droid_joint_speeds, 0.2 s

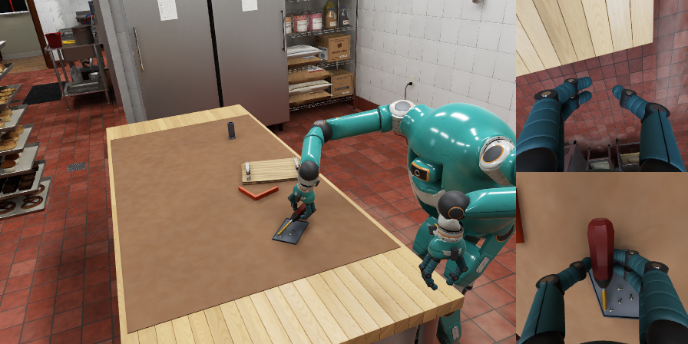R joints 97 46 -72 85 71 -105 -60, 553 -195 813, 0 -38 -92, -48 81 -34, 24, tips 0 -21 145, 12 21 146, -12 21 146. L joints 69 105 -48 118 -79 80 -161, 411 399 893, 0 0 -100, -96 27 0, 29, tips 0 24 145, 12 -22 146, -12 -23 146. Torso joints 404. Base. Camera 1092 1040 1669, -26 -85 -45, -94 33 -7

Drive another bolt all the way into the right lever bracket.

[0.14, 0.06, -0.12, 0.04, 0.13, 0.04, 0.03, 0.93, 0.000, 0.000, 0.000, 0.000, 0.000, 0.000, 0.000, 0.000, 0.000, 0.01, 0.02, 0.01, 0.00, 0.01, 0.00, 0.00, 0.77, 0.000, 0.000, 0.000, 0.000, 0.000, 0.000, 0.000, 0.000, 0.000, -0.005, 0.000, 0.000, 0.00]
